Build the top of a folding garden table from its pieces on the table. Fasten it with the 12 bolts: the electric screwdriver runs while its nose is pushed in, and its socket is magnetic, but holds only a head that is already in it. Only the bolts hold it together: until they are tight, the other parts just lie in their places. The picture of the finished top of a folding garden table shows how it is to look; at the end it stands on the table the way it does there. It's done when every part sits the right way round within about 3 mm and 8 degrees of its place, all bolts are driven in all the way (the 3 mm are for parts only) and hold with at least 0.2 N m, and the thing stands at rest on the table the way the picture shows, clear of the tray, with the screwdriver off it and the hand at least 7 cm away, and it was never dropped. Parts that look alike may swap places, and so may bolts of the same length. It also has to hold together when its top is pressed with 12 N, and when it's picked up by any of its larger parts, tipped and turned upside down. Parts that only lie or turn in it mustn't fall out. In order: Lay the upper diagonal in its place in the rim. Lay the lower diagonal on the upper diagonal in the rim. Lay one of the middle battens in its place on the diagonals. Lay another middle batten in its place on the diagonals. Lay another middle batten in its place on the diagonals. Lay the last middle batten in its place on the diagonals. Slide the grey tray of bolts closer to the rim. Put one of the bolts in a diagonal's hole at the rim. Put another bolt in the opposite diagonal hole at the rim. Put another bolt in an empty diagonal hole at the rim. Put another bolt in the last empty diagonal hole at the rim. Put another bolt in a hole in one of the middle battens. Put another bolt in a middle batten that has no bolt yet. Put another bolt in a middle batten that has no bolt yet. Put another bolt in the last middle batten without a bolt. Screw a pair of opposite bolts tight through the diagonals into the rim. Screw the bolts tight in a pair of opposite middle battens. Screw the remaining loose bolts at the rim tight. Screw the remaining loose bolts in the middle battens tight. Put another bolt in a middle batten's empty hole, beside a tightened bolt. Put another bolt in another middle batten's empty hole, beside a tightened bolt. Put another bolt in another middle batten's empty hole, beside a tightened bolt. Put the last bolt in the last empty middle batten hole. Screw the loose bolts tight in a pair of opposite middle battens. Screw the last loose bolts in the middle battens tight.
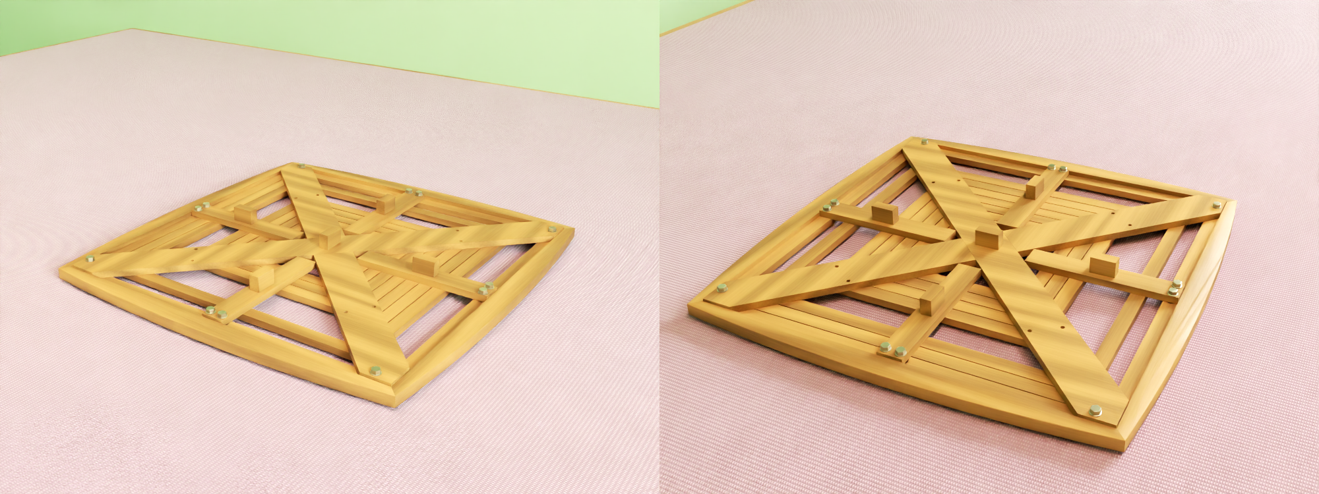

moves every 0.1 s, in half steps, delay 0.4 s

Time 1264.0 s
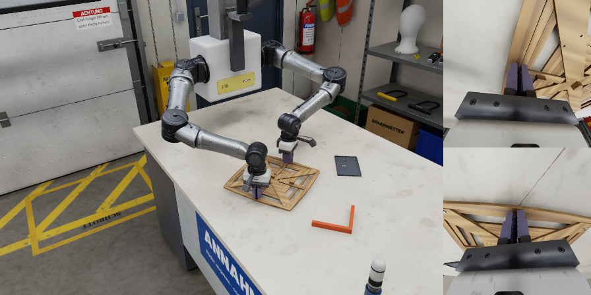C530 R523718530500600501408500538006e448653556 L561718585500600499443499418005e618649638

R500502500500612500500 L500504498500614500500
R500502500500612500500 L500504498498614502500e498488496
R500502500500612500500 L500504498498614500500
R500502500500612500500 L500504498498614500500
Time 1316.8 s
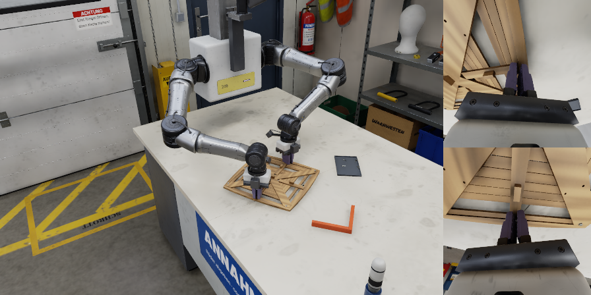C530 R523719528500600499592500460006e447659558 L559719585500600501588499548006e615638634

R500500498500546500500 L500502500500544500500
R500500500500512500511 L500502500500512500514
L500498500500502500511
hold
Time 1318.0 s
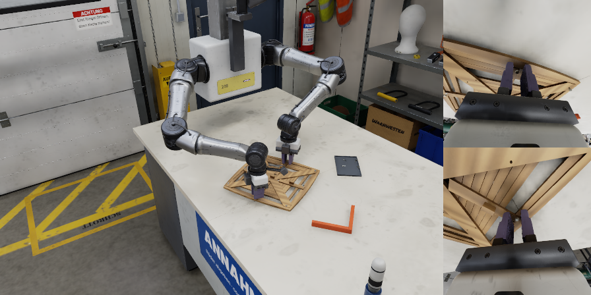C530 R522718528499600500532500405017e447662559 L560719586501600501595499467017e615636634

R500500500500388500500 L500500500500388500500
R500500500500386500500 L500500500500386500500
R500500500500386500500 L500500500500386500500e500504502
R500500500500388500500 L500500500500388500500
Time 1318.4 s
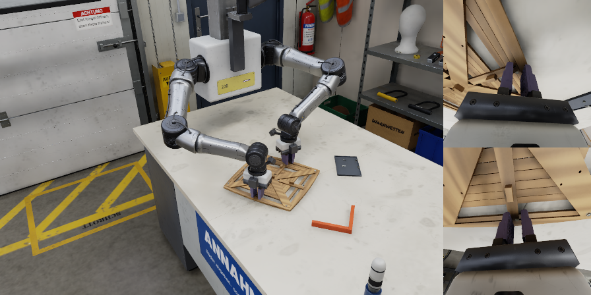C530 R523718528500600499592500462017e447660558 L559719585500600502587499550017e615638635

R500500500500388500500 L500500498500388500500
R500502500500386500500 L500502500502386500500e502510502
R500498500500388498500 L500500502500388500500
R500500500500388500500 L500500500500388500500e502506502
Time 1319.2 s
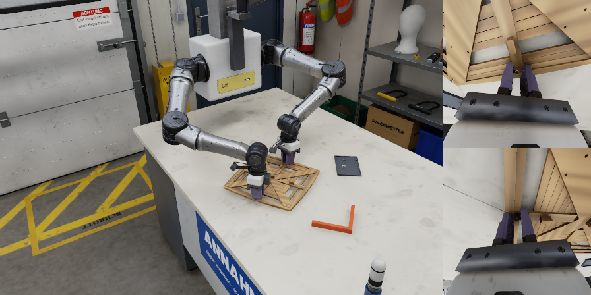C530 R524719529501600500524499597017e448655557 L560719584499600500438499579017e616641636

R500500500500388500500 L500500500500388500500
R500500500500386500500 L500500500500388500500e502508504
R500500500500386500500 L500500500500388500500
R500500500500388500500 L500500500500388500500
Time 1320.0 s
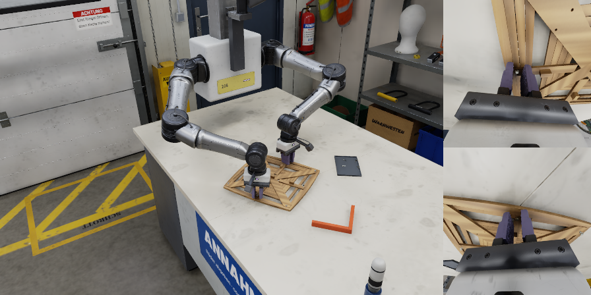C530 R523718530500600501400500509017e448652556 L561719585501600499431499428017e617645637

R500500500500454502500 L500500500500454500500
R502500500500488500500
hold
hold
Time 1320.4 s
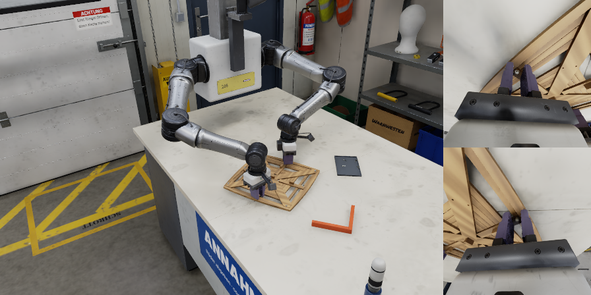C530 R522718530500600501428500431017e448651556 L561719586501600500510499401017e617648638

hold
hold
hold
hold
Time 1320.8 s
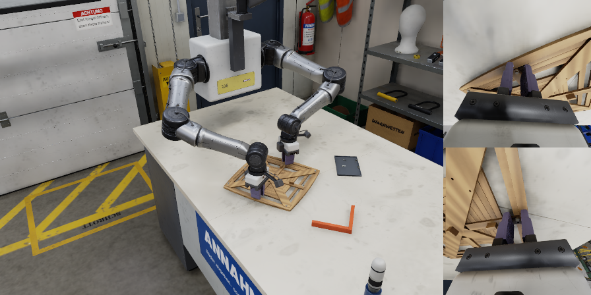C530 R522718529499600501443500418017e449650556 L561719586502600500530499405017e618649638

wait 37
R500500500500508500500
R498500500500536500500
R498500500500562500500 L498500500498500500489
R500500500500570500500
R500500500500564500489
R500502500500538500500
hold
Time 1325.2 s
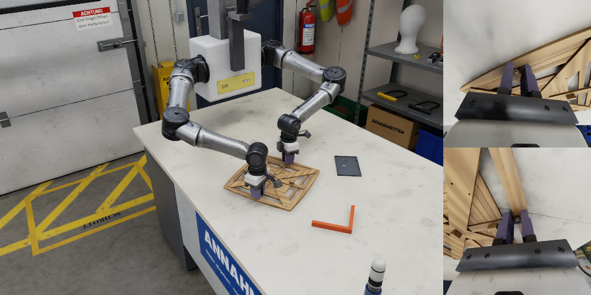C530 R522718529499600501434500425017e449650556 L561719586502600500530499405017e618649638

hold
hold
L500500500500500500497
R500498500500500500497 L500500500500510500500
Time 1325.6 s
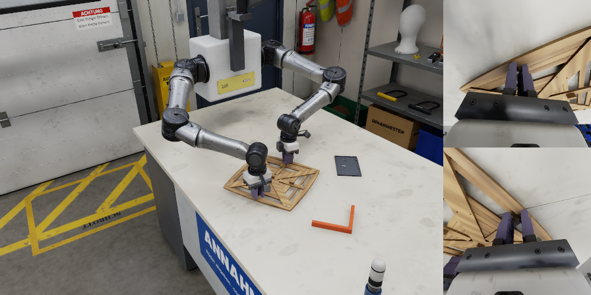C530 R522719530499600501408500461011e449651556 L561719586502600499530499405006e618649638

L500502500500552500500
R500500500500510500500 L500502500500594500506
R500500500500552500500 L500502500500610500500e498484494
R500500500500592500500 L500502500500612500500
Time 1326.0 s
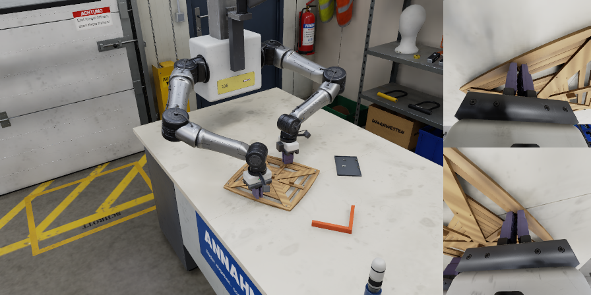C530 R522719530499600501408500460006e449651556 L561719586501600499530499405006e618649638

R500500500500610500500 L500502500500612500500
R500500500500612500500 L500502500500612500500e496486494
R500500498500612500500 L500502500500612500500
R500500498500614500500 L500502500500612500500
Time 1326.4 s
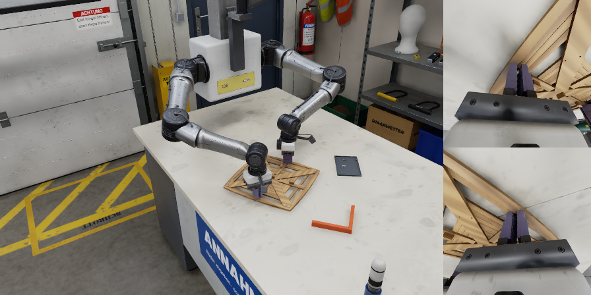C530 R522719530500600501401500486006e448652556 L561719585500600498462499408006e617646637

R498500498498614500500 L500502500500612500500e496488494
R498500500498612500500e498502500 L500502500500614498500
R498500500500612500500 L498502500500612498500
R498500500500612500500 L498502500500612500500
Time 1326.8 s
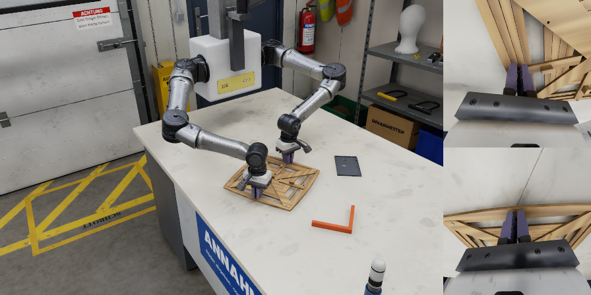C530 R523719530500600502418499557006e448653556 L561719585499600499409499459006e617644637

R500500500500612500500 L498502500500614500500
R498500500500612500500 L498502500500614500500e496488494
R498500500500612500500e498506500 L498502500500612500500
R498500500500612500500 L498502500500612500500
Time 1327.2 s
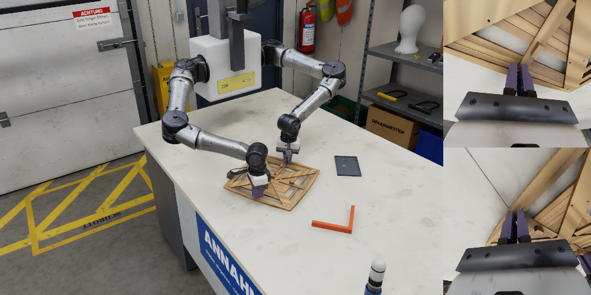C530 R524719530501600501490499599006e448654557 L561719584499600500409499542006e616641636

R500500500500612500500 L498502500500612500500
R500500500500612500500 L498502500500612500500e498492498
R500500500500614500500 L498502500500614500500
R500500500500612500500 L498502502500614500500
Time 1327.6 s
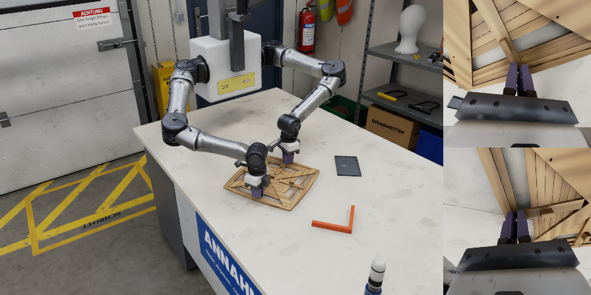C530 R524719529501600500568499573006e447656557 L560719584499600501472499596006e616639635

R500500500500612500500 L498502502500614500500e498492498
R500500500500612500500 L500502502500612500500
R500500500500614500500 L500502500502612500500
R500500500500602500500 L500502500502614500500e498494498
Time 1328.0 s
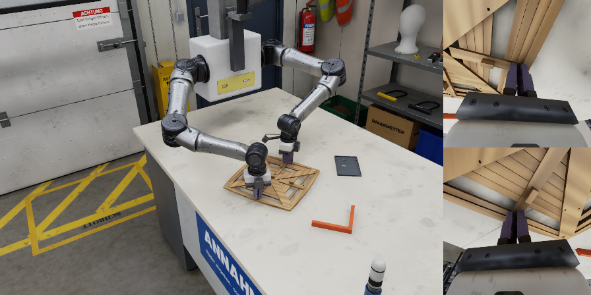C530 R523719528501600499600499496006e447658558 L559719585500600501555499584006e615638634

R500500500500560500500 L500502502500614500500
R500500500500520500511 L500502502500600500500
L500502500500560500500
R500498500 L500502500500520500514
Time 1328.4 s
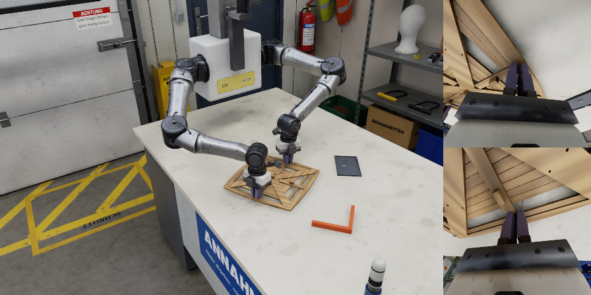C530 R522719528500600499555500416006e447661559 L559719586501600501600499502006e615636634

L500500500500502500511
R500500500500488500500
R500500502500448500500
R500500502500408500500 L500500500500488500500
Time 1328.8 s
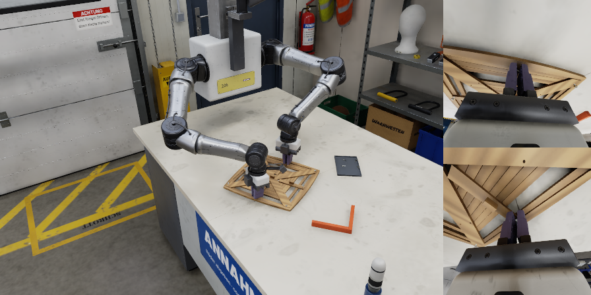C530 R522719528499600500539500408006e447661559 L560719586502600500585499447006e615636634

R500500500500390500500 L500498500500448500500e500496498
R500500498500386500500e500488494 L500498500500408500500
R500498500500388500500 L500498500500390500500
R500498500500388500500 L500500500500388500500
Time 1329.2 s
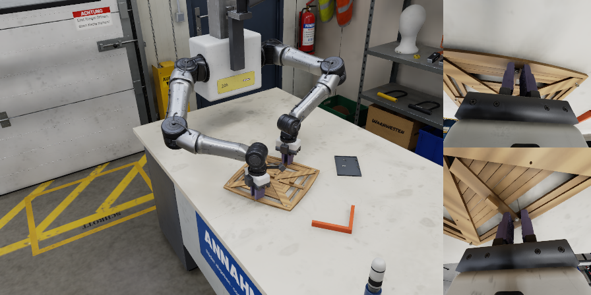C530 R522718528500600500555500416017e447661559 L560719586502600500584499446019e615636634

R500504502500388500500 L500504502500388500500
R500500500500388500500 L500500500500386500500e502506502
R498498500500388500500 L500500500500386500500
R500500500500388500500 L500500498500388500500
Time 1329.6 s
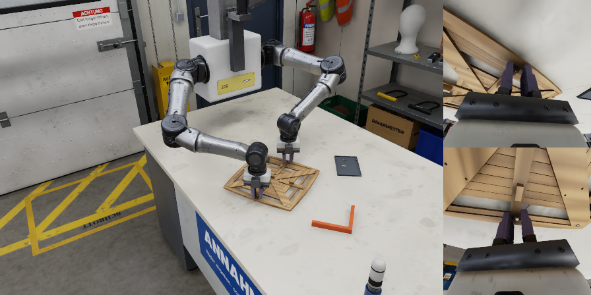C530 R523718528500600499599499486017e447658558 L559718586501600501600499502017e615635634

R500500500500388500500 L500500500500388500500e502504502
R500500500500388500500 L500500502500388500500
R500500500500388500500 L500500500500388500500
R500500500500388500500e502486498 L500500500500388500500e502506502
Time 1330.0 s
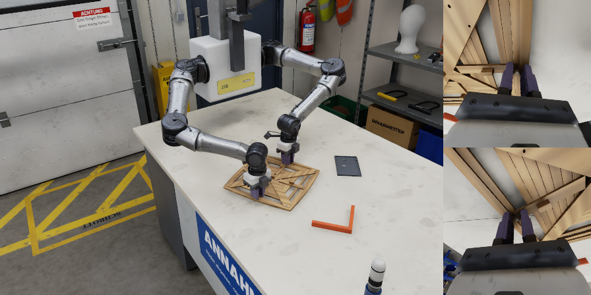C530 R524718529501600500569500573017e448656557 L559719585500600501555499584017e615639635

R500500500500386500500 L500500500500386500500
R500500500500388500500 L500500500500386500500
R500500500500388500500 L500502500500388500500e502508502
R500500500500388500500 L500500500500388500500
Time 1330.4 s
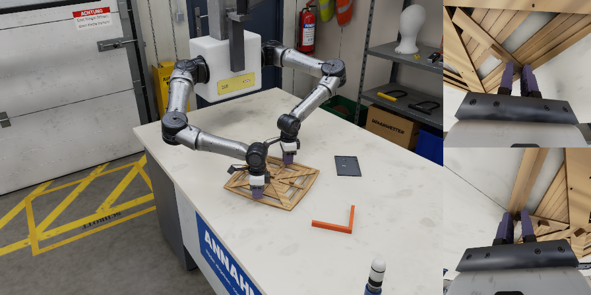C530 R524718530501600500501500600017e448655557 L560719584499600501483499599017e616640635

R500500500500388500500 L500498500500388500500
R500500500500388500500 L500500500500388500500e502508504
R498500500500388500500 L500500500500388500500
R500500498500398500500 L500500500500386500500
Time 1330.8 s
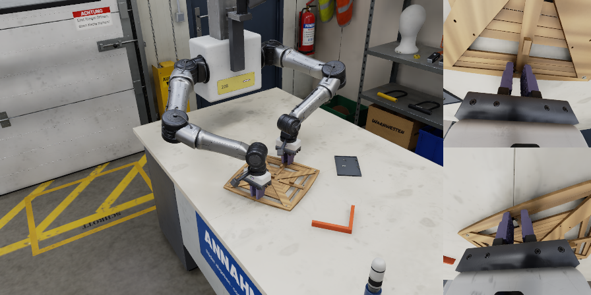C530 R523718530501600501425500566017e448653556 L561719584499600500414499551017e616641636

R500500500500440500500 L500502500500386500500e502510504
R500500500500480500500 L500500500500388500500
L500500500500388500500
L500502500500388500500e502512504
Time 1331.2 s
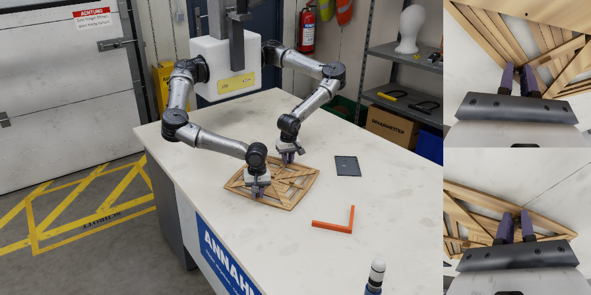C530 R522718530500600501401500486017e448651556 L561719585500600499405499469017e617643636

L500500500498388500500
L500500500498398500500
L500500500500438500500
hold
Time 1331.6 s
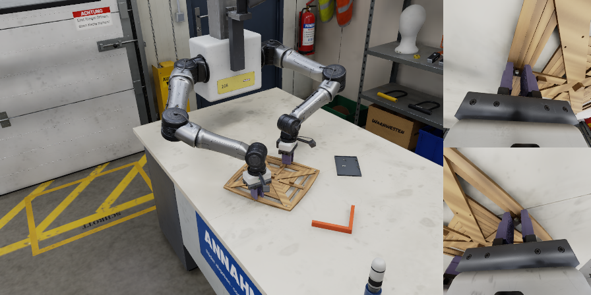C530 R522718530500600501408500460017e448651556 L561719585501600499462500408017e617647637

L500500500500498500500
hold
hold
hold
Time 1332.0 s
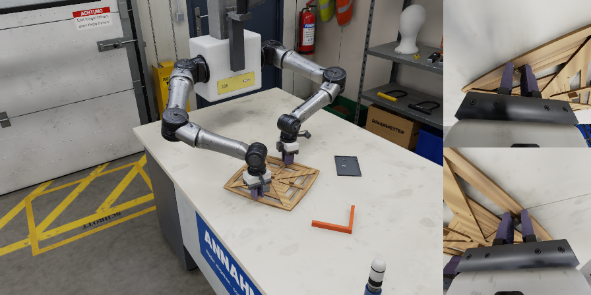C530 R522719530500600501408500460017e448651556 L561719586501600499529499404017e618649638

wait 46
R500500500500488500500
R500500500500460502500 L500500500500502500500
R502500500500440502500 L500500500500502500489
R502498500500432500500
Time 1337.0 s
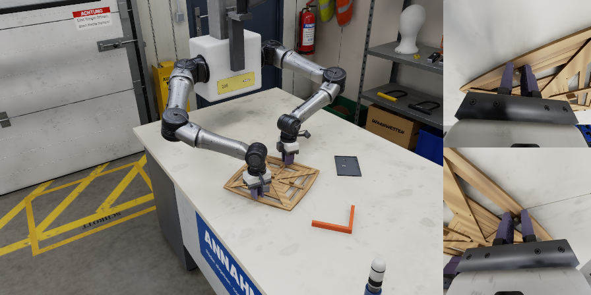C530 R522719530500600501408500460017e448651556 L561719586501600499530499405017e618649638

R500498500500444500489
R500500500500472500500
hold
hold
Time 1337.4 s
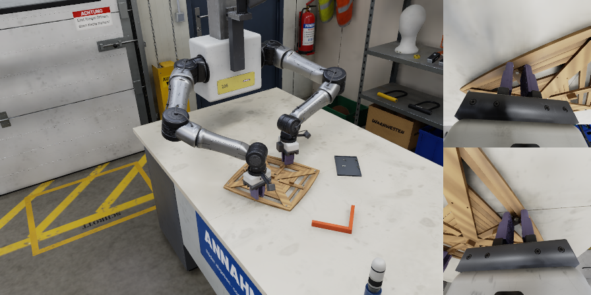C530 R522718529499600501426500433017e449650556 L561719586501600499529499404017e618649638

R500500500500500500500 L500500500500500500497
hold
L500500500500522500500e498490496
L500502500500566500500
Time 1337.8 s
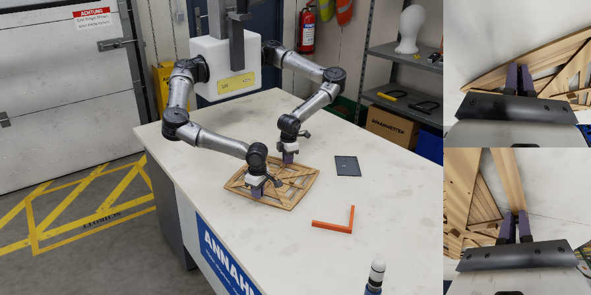C530 R522718529499600501440500420006e449650556 L561719586501600499529499404006e618649638

R500500500500522500500 L498502500500600500500
R500502500500566500500 L498502500500610500500e498486494
R500502500500600500500 L498502500500612500500
R498502500500610500500e500502500 L498502500500612500500
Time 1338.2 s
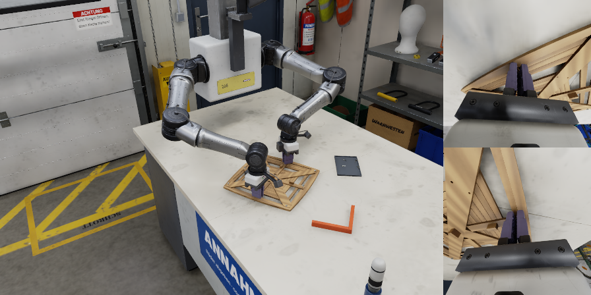C530 R522718529499600501440500420005e449650556 L561719586501600499516499401006e617648638

R500502500500612500500 L498502500500614500500
R500502500500612500500 L500502500500614500500e496486494
R500502500500612500500 L500502500500612500500
R500502500500612498500 L500502500500612500500
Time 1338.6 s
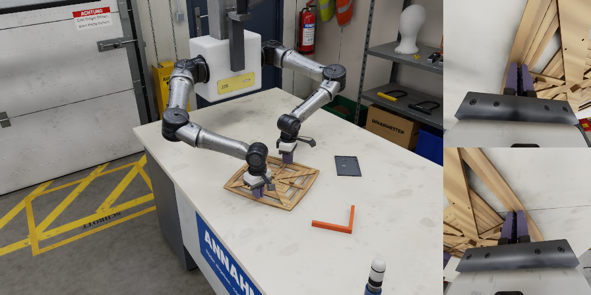C530 R522718530499600501412500453005e449651556 L561719585501600498446499416006e617646637

R500502500500612498500 L500502500500612500500e496490496
R500502500500612500500 L500502500500612500500
R500502500500612500500 L500502500500612500500
R500502500500614500500 L500502500500614500500
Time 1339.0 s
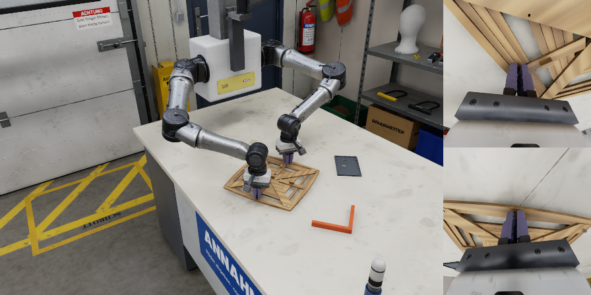C530 R523718530500600502411499545005e448652556 L561719584499600499400499497006e617643636

R500502500500614500500 L500502500500614498500e496488494
R502502500500612500500 L500502500500612500500
R502502500500612500500 L500502500500612500500
R502502500498612500500 L500500500500612500500e498490496
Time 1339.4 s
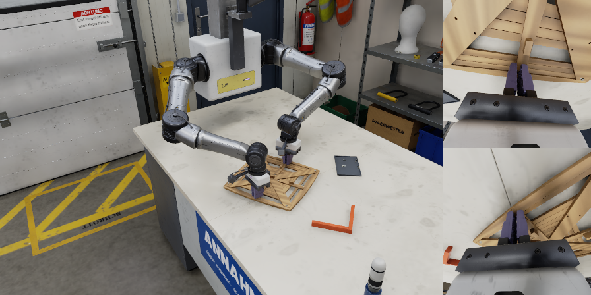C530 R524718530501600501465499594005e448653557 L560719584498600500425499566006e616641636

R500502500498612498500e498504500 L500500500500612500500
R500502500500612498500 L500500500500614500500
R500502498500614500500 L500502500498614500500
R500502500500614500500 L500502500500612500500
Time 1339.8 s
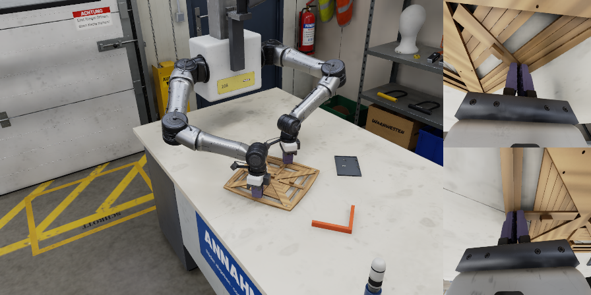C530 R524718529501600500558499582005e448657557 L559719584499600501511499599006e615638635

R500502500500612500500 L500500500500612500500e498494498
R500502500500612500500 L500500500500612500500
R500502500500590500500 L500500500500614500500
R500502500500544500500 L500500500500612500500e498494498
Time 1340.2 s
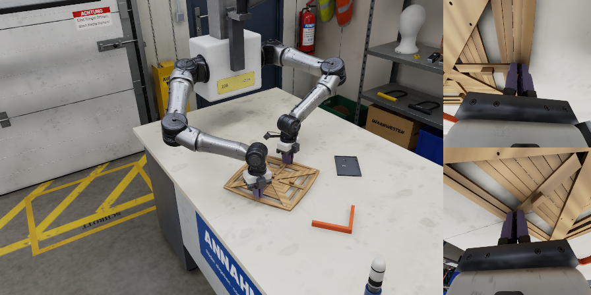C530 R523718528501600500598500520005e448657558 L559719585500600501576499564006e615637634

R500500500500512500512 L500500500500590500500
L500500500500546500500
L500500500500514500511
hold
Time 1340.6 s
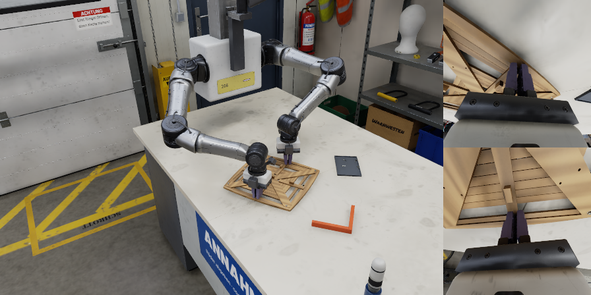C530 R523718528500600499581500442005e448660558 L560719586502600501597499474006e614636634

R500498500500478500500 L500498500
R500498500500434500500
R500500500498400500500 L500498500500478500500
R500500500498388500500 L500500500500432500500e500500500
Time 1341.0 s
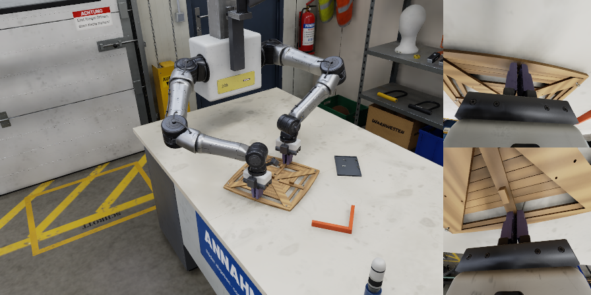C530 R523718528500600500580500440005e448660558 L560719586502600501584499445006e614636634

R500500500500388500500 L500500500500398500500
R500500500500388500500 L500500500500390500500e502504502
R500500500500388500500 L500500500500388500500
R500500500500388500500 L500500500500388500500e502504502
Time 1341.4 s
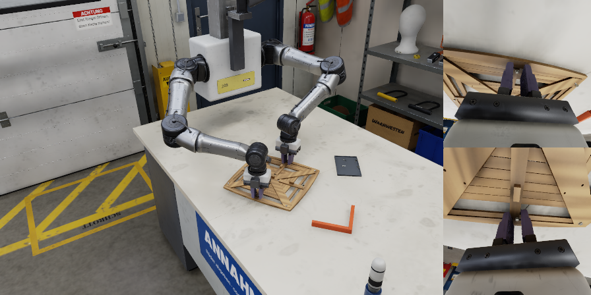C530 R523718528500600499598500480017e447659558 L560719586502600501587499451017e614636634

R500500500500388500500 L500500500500388500500
R500500500500388500500 L500500500500386500500
R500500500500388500500 L500502500500386500500e502504502
R500500500500388500500 L500502500500388500500
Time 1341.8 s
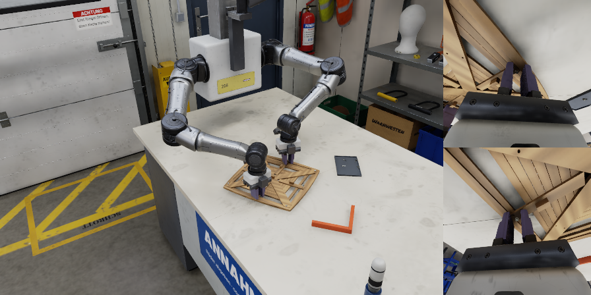C530 R524718529501600499579499561017e448656557 L559719585501600502596499529017e615637634

R500498500500386500500 L498500500500388500500
R500500500500388500500 L498500500500388500500e502506502
R500500500500388500500e504486496 L500500500500386500500
R500500500500388500500 L502498500500388500500
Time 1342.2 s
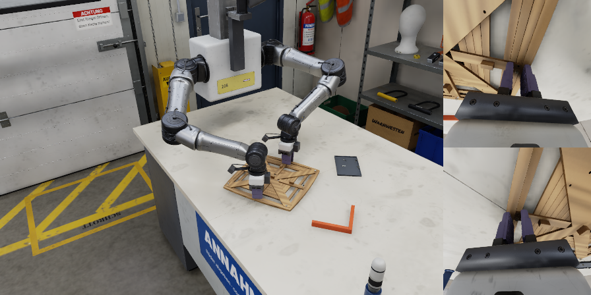C530 R524719530501600500506500600017e448655557 L559719585499600502540499591017e615638635

R500498498500386500500 L502500500500388500500
R500502500500388500500 L500502500500388500500e502508502
R500500500500388500500 L498500502500388500500
R500500500500388502500 L498500500500386500500
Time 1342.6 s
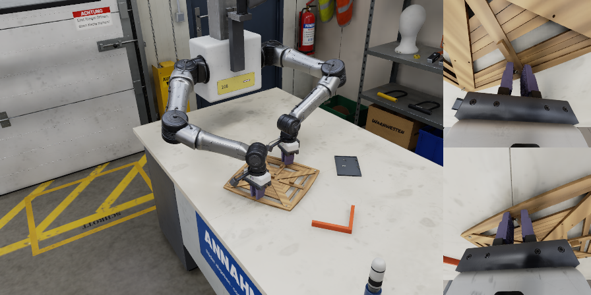C530 R523718530501600501429500570017e448653556 L560719584499600500457499590017e616639635

R500498500500388500500 L500500500500386500500e502508504
R500500500500388500500 L502500500500388500500
R498500500500408500500 L502500498500388500500
R500502500500454500500 L500502500500388500500e502512504
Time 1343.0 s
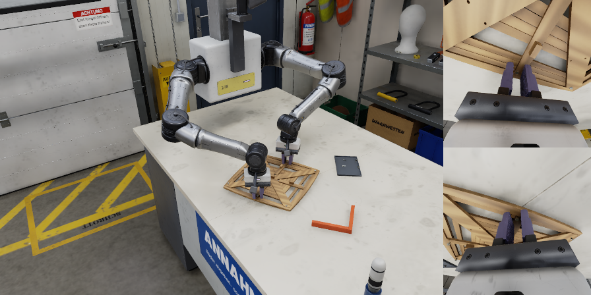C530 R522719530500600501400500492017e448652556 L561719584499600499404499527017e616641636

R500500500500488500500 L498500500500388500500
L500500500500386500500e502508504
L500500500500388500500
L500500500500388500500
